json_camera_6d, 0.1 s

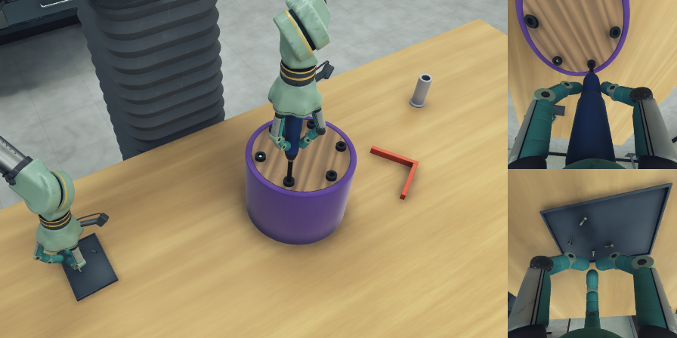R -428 206 1066, -14 69 71, -13 70 -70, 11, tips 0 -14 133, 12 7 133, -12 7 132. L 72 -56 899, -1 68 74, 97 19 -15, 25, tips 0 22 146, 20 -15 146, -14 -6 144. Base. Camera 973, 0 -65 -76
{"right": {"position": [-0.428, 0.206, 1.066], "rotation": [0.982, 0.188, 0.012, -0.126, 0.702, -0.701], "gripper": 0.011, "thumb": [0.000, -0.014, 0.133], "index": [0.012, 0.007, 0.133], "middle": [-0.012, 0.007, 0.132]}, "left": {"position": [0.072, -0.056, 0.899], "rotation": [0.241, -0.714, 0.658, 0.971, 0.186, -0.153], "gripper": 0.025, "thumb": [0.000, 0.022, 0.146], "index": [0.020, -0.015, 0.146], "middle": [-0.014, -0.006, 0.144]}, "base": [0.000, 0.000, 0.000]}

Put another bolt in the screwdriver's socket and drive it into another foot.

{"right": {"position": [-0.427, 0.207, 1.066], "rotation": [0.982, 0.189, 0.013, -0.126, 0.702, -0.701], "gripper": 0.011, "thumb": [0.000, -0.014, 0.133], "index": [0.012, 0.006, 0.132], "middle": [-0.011, 0.006, 0.132]}, "left": {"position": [0.073, -0.046, 0.912], "rotation": [0.249, -0.719, 0.649, 0.968, 0.194, -0.157], "gripper": 0.032, "thumb": [0.000, 0.026, 0.146], "index": [0.023, -0.016, 0.146], "middle": [-0.019, -0.009, 0.145]}, "base": [0.000, 0.000, 0.000]}
